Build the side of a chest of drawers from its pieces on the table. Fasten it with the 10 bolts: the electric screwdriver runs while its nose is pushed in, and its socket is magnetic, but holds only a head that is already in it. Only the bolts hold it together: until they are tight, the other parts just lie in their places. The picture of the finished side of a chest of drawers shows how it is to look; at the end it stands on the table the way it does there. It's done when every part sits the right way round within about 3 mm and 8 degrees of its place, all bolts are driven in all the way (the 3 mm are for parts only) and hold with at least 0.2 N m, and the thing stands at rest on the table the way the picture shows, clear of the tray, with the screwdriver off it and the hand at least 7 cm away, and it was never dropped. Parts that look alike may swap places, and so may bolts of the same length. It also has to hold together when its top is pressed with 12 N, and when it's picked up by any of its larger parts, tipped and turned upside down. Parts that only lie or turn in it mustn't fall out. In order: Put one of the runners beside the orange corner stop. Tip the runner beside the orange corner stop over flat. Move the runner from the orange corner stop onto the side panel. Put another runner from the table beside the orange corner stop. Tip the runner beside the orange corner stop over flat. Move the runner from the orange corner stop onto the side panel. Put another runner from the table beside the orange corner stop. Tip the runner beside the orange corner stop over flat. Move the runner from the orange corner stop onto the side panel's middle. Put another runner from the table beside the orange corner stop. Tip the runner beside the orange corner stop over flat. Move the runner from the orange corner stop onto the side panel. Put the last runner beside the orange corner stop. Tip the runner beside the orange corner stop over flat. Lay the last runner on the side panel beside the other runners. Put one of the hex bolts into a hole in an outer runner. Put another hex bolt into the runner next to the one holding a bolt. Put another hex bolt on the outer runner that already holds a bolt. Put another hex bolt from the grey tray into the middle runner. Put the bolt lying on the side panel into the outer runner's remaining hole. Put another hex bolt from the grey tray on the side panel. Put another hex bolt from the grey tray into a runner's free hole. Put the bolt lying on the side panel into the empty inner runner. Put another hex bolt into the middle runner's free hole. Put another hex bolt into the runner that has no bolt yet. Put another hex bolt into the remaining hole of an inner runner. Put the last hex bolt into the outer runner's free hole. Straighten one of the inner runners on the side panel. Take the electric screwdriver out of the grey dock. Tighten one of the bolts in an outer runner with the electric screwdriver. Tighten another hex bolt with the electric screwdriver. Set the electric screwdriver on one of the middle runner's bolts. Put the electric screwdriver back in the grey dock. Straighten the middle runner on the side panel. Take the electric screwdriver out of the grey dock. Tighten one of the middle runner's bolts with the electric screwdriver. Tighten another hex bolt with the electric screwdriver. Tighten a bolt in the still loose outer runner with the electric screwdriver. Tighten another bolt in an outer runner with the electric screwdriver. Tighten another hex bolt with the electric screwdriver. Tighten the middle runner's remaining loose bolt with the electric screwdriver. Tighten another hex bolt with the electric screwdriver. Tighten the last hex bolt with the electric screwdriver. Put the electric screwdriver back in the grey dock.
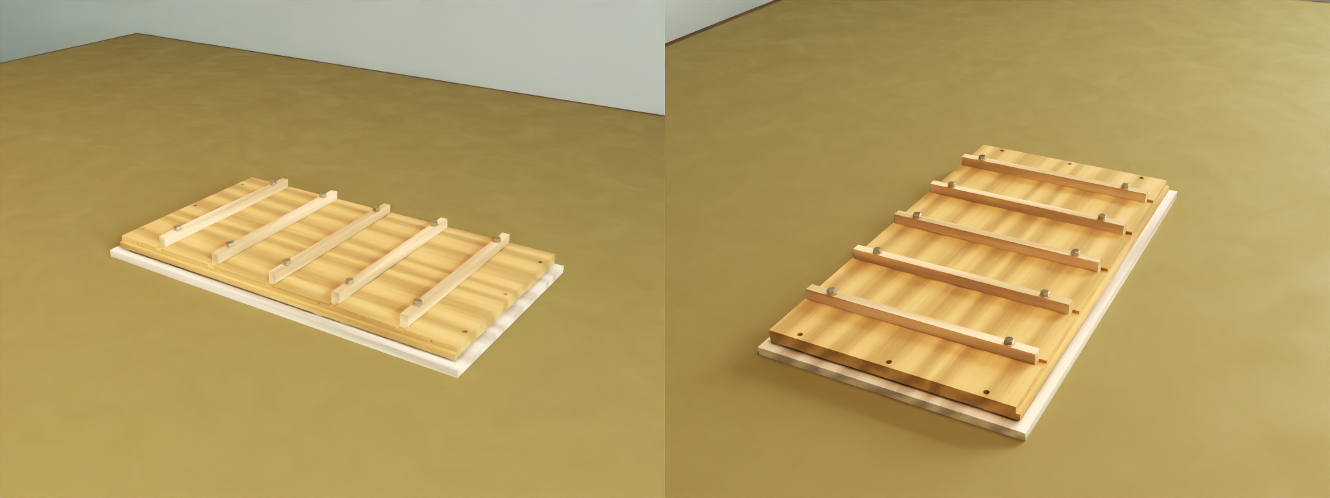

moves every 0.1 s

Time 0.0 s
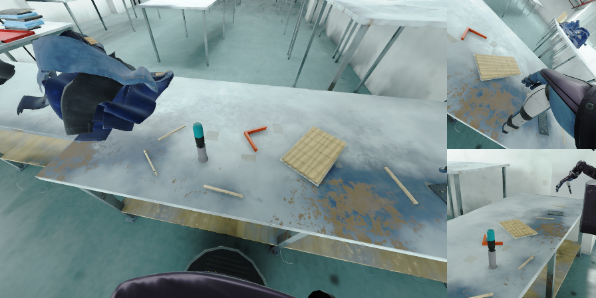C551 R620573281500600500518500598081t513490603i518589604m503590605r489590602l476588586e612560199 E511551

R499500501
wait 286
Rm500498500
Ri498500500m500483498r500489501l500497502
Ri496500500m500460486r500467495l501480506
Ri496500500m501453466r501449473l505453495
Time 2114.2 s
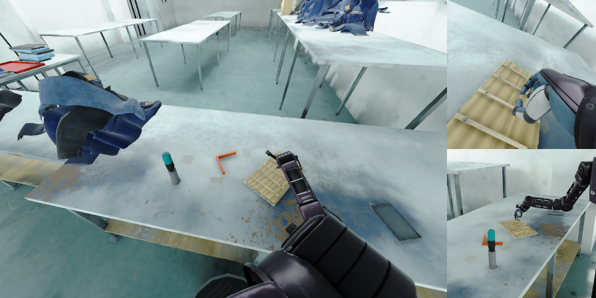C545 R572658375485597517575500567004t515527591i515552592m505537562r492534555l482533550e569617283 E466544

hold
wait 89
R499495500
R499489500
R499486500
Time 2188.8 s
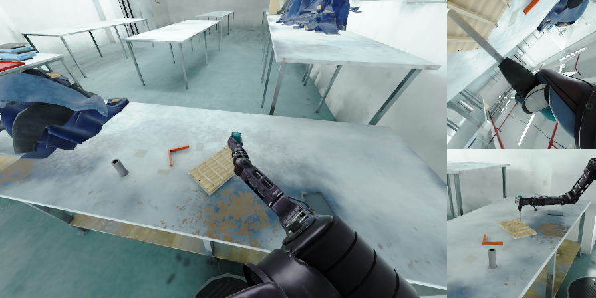C545 R521627396551499586414506551000t514538601i517543603m504539601r490540601l477552592e556620291 E466544

R500498498
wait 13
Rr500499499
hold
hold
R500500499
hold
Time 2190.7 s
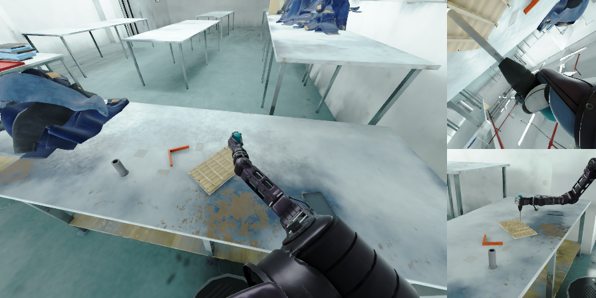C545 R521627396551499586414506551000t514538601i517543603m504539601r490539600l477552592e556620291 E466544

R499500499
R499500498
R499500498
R500500499
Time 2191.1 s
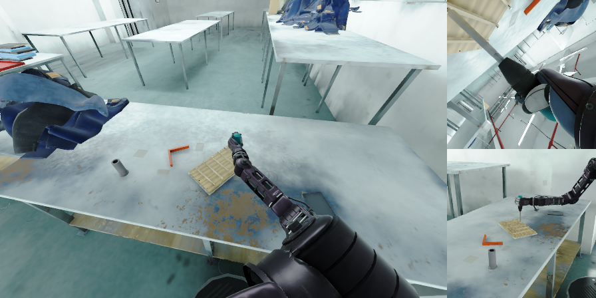C545 R521628396551499586414506551000t514538601i517543603m504539601r490539600l477552592e556620291 E466544

R500500499
R499500499
R499501499
hold
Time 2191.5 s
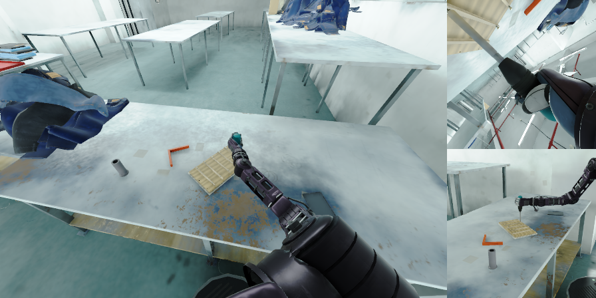C545 R521629396551499586414506551000t514538601i517543603m504539601r490539600l477552592e555620291 E466544

R500500499
R500501499r500500501
hold
Rr500501501
Rr500502501
hold
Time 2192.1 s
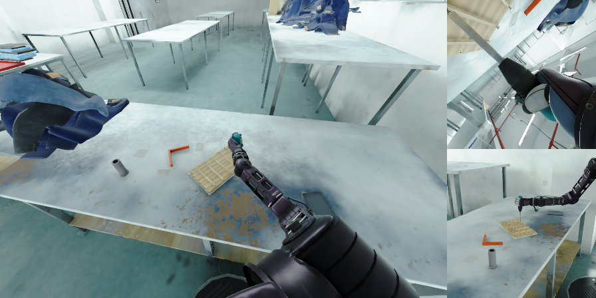C545 R521629397551500586414506551000t514538601i517543603m504539601r490540602l477552592e555620291 E466544

Rr500500499e493506495
Rr500499499
Rr500498499
Rr500498499
hold
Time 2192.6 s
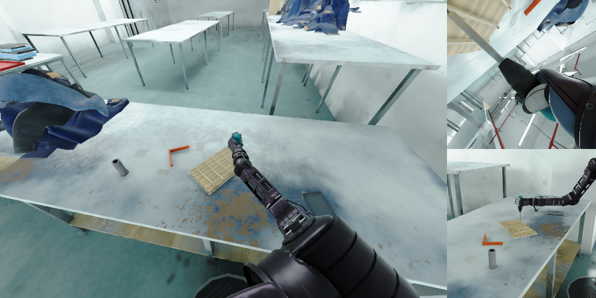C545 R521629397551500586414506551000t514538601i517543603m504539601r490539601l477552592e554621290 E466544

Rr501500500
Rr500501500
Rr500500501
Rr500499500
Rr500498499
Rr500501500
Rr500501500l501498500
hold
Rr500498499
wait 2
Rr500501500
Rr500501501
hold
Rr500499500
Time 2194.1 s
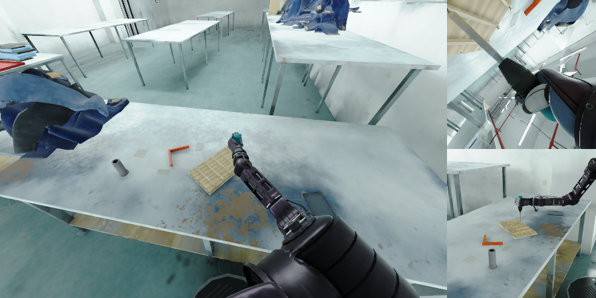C545 R521629397551500586414506551000t514538601i517543603m504539601r490539601l477551592e554621290 E466544

Rr500500499
Rr500501500
Rr500501500
Rr500499500
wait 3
Rr500501500
hold
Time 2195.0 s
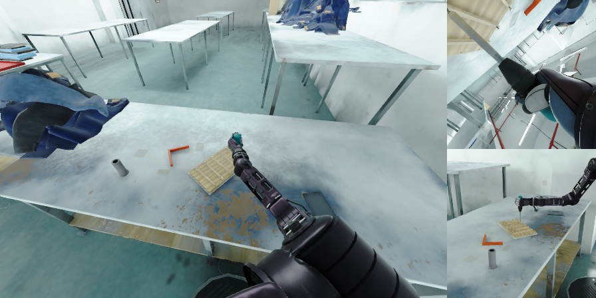C545 R521629397551500586414506551000t514538601i517543603m504539601r490539600l477551592e554621290 E466544

hold
Rr500499500
hold
hold
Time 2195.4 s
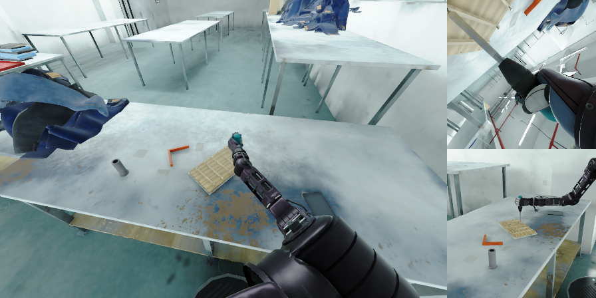C545 R521629397551500586414506551000t514538601i517543603m504539601r490538600l477551592e554621290 E466544

Rr500501500
hold
hold
Rr500499500
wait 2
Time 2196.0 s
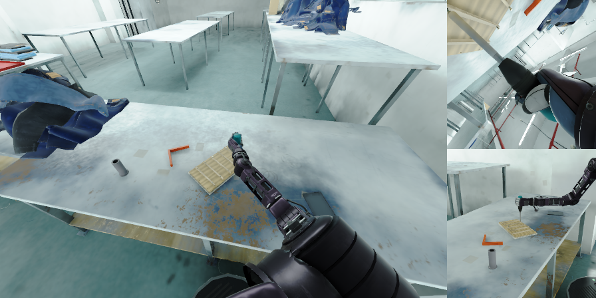C545 R521629397551500586414506551000t514538601i517543603m504539601r490539601l477551592e554621290 E466544

hold
Rr500501500
hold
hold
Rt505519491r500499500
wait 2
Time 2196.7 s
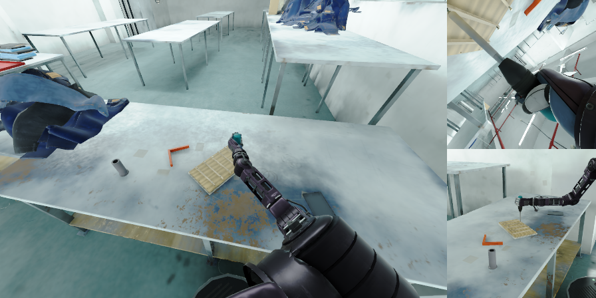C545 R521629397551500586414506551000t514537601i517543603m504539601r490539600l477551592e554621290 E466544

Rr500501500
hold
hold
Rr500499500
hold
hold
R499501499
R499502499r500501500
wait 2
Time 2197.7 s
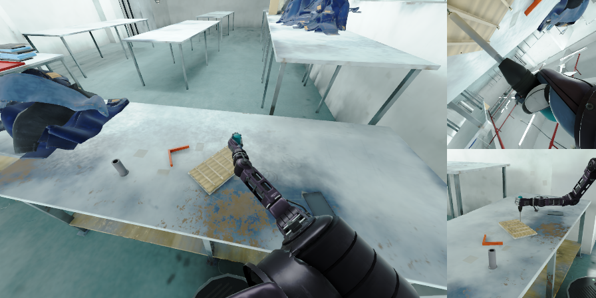C545 R521629397551500586414506551000t514537601i517543603m504539601r490539601l477551592e553622290 E466544

R499502500r500499500
hold
hold
Rr500501500
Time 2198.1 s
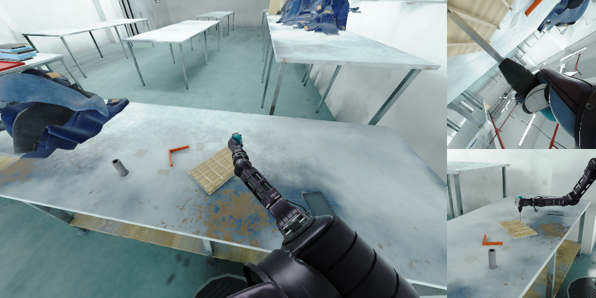C545 R521629397551500586414506551000t514537601i517543603m504539601r490539601l477551592e553622290 E466544

hold
R499501500
Rr500498500l501498499
R499501499r500498500
R499501499r500499500
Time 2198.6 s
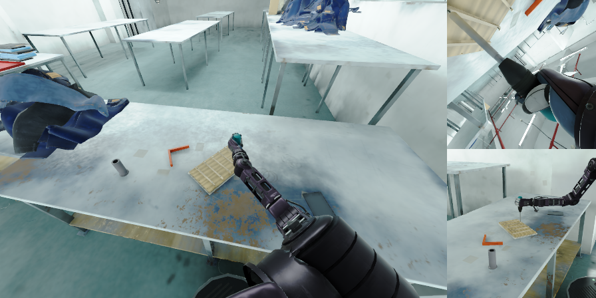C545 R521630397551500586414506551000t514537601i517543603m504539601r490538601l477550591e553622290 E466544

Rr500503501l501500500
R499502499
Rr500501500
Rr500498499
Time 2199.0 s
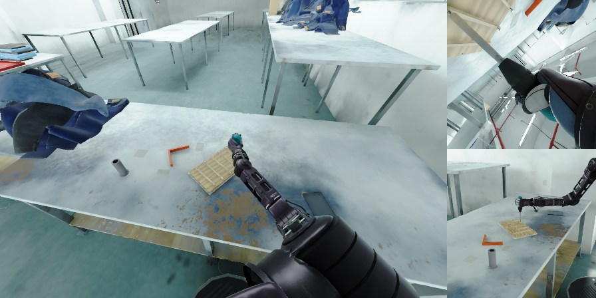C545 R521630397551500586414506551000t514538601i517543603m504539601r490540601l477551591e553622290 E466544

R499501500r501497499
Rl499500500
Rr501500500
R499502499r500501500
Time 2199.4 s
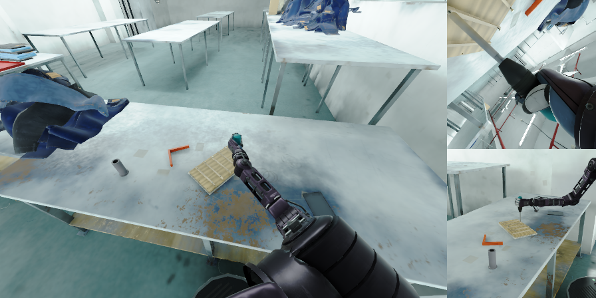C545 R521630397551500586414506551000t514538601i517543603m504539601r491539601l476551591e553622290 E466544

Rr499500500l501499500
R499501499
hold
Rr500501500
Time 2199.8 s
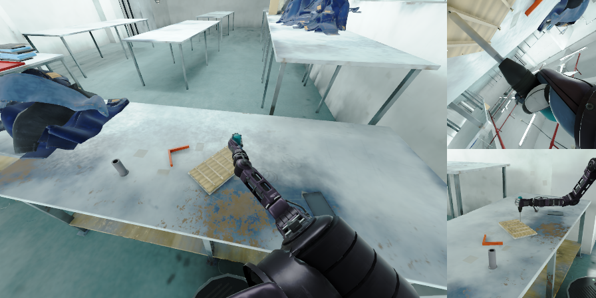C545 R521630397551500586414506551000t514538601i517543603m504539601r490539601l477551592e553622290 E466544

R499502499r500502501
Rr500501500
Rr500498499
hold
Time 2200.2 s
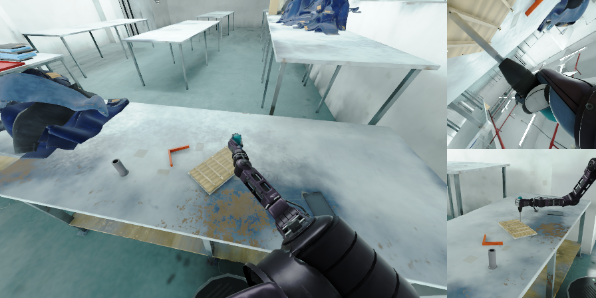C545 R521630397551500586414506551000t514538601i517543603m504539601r490539601l477551592e553622290 E466544

hold
Rr500501501
hold
R499502499
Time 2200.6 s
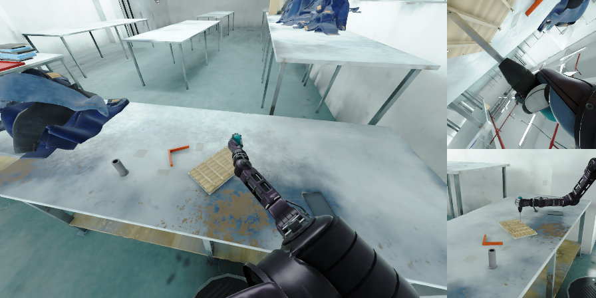C545 R521630397551500586414506551000t514538601i517543603m504539601r490539601l477551592e553622290 E466544

hold
hold
hold
hold
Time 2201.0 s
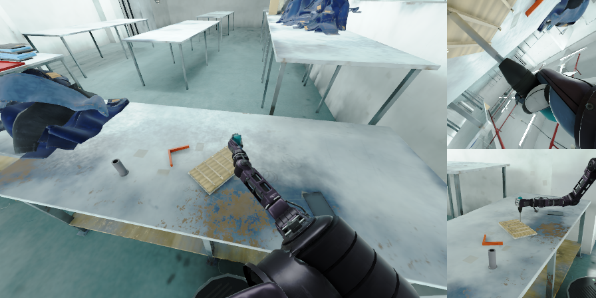C545 R521630397551500586414506551000t514538601i517543603m504539601r490540601l477551592e552622290 E466544

R499502500
hold
hold
hold
